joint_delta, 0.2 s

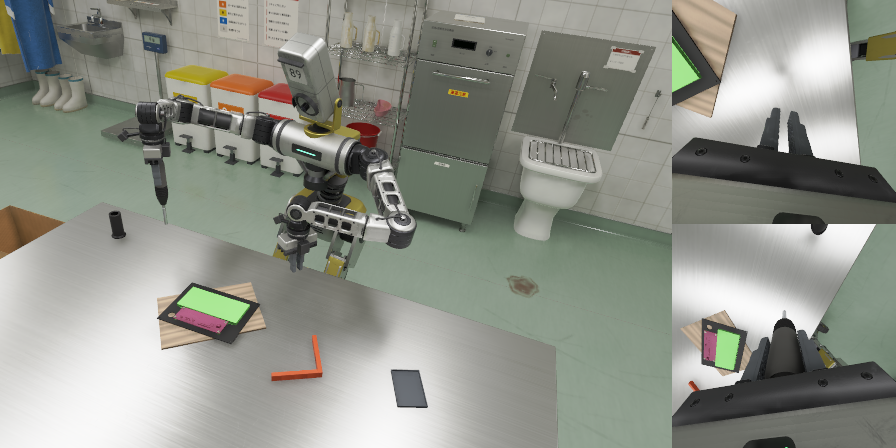R joints 109 54 -89 87 -79 107 -99, 467 -311 298, -1 0 -100, -73 -69 0, 37. L joints 73 45 -79 119 -101 95 -43, 372 150 108, 0 0 -100, -91 42 0, 13. Torso joints 365. Base. Camera 1320 759 986, -75 -39 -53, -50 86 9

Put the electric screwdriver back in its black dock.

R500510501488494505478490 L500500500501500500501500 B500500500
